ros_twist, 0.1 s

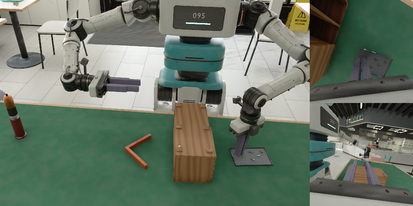R 386 -220 267, 0 100 0, 100 0 0, 34. L 452 194 30, -1 -2 -100, -58 81 -1, 6. Base. Camera 1275 -68 813, -82 -8 -57, -10 99 1

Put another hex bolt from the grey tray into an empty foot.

right_twist: {linear: {x: 0.000, y: 0.000, z: 0.000}, angular: {x: 0.00, y: 0.00, z: 0.00}}
right_gripper: {position: 0.034}
left_twist: {linear: {x: -0.005, y: -0.066, z: 0.154}, angular: {x: -0.43, y: 0.20, z: 0.42}}
left_gripper: {position: 0.000}
cmd_vel: {linear: {x: 0.000, y: 0.000}, angular: {z: 0.00}}
